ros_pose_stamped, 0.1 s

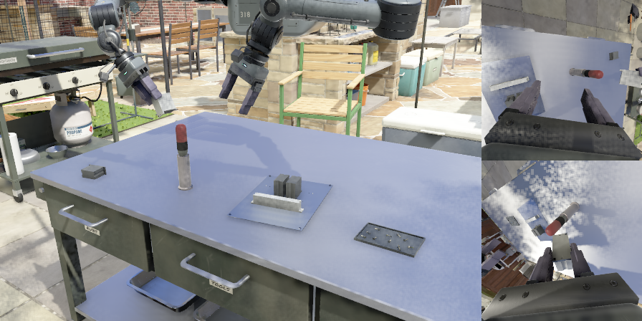R 365 -258 286, -14 58 -80, -24 -81 -54, 34. L 384 41 304, 17 -41 -90, -34 -88 34, 79. Base. Camera 1455 645 601, -82 -45 -36, -47 88 -3
right_pose: {position: {x: 0.3649, y: -0.2582, z: 0.2863}, orientation: {x: -0.945, y: 0.092, z: 0.105, w: 0.296}}
right_gripper: {position: 0.0345}
left_pose: {position: {x: 0.3838, y: 0.0413, z: 0.3043}, orientation: {x: 0.962, y: -0.151, z: 0.118, w: 0.196}}
left_gripper: {position: 0.0791}
base: {forward: 0.0000, left: 0.0000, turn_left: 0.000}

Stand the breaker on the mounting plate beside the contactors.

right_pose: {position: {x: 0.3795, y: -0.2192, z: 0.2996}, orientation: {x: -0.903, y: 0.197, z: 0.156, w: 0.348}}
right_gripper: {position: 0.0196}
left_pose: {position: {x: 0.3967, y: 0.0214, z: 0.3303}, orientation: {x: 0.963, y: -0.068, z: 0.113, w: 0.235}}
left_gripper: {position: 0.0762}
